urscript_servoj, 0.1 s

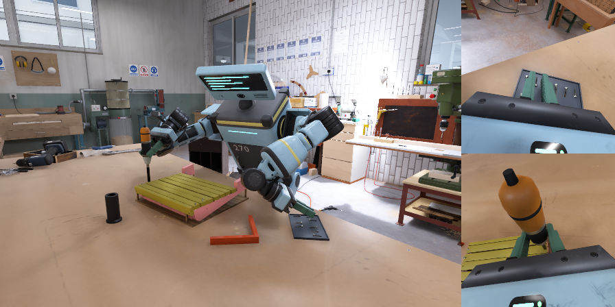R joints 105 23 -53 108 -155 97 55, 659 -116 940, 82 0 -57, 0 -100 1, 35. L joints 143 39 -136 87 -90 114 162, 483 460 794, -48 72 -50, 84 55 0, 13. Torso joints 261. Base. Camera 1241 719 1153, -78 -59 -22, -60 80 0
servoj([1.8324, 0.4081, -0.9235, 1.8809, -2.7029, 1.6857, 0.9590]) # right
rq_move(175) # right
servoj([2.4990, 0.6796, -2.3716, 1.5151, -1.5785, 1.9968, 2.8228]) # left
rq_move(225) # left
set_torso([0.261])
set_base([0.000, 0.000, 0.0000])

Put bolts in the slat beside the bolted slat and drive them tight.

servoj([1.9221, 0.4115, -0.9808, 1.8568, -2.6298, 1.6530, 0.9911]) # right
rq_move(255) # right
servoj([2.4997, 0.6805, -2.3717, 1.5160, -1.5787, 1.9965, 2.8232]) # left
set_base([0.000, 0.000, -0.0001])
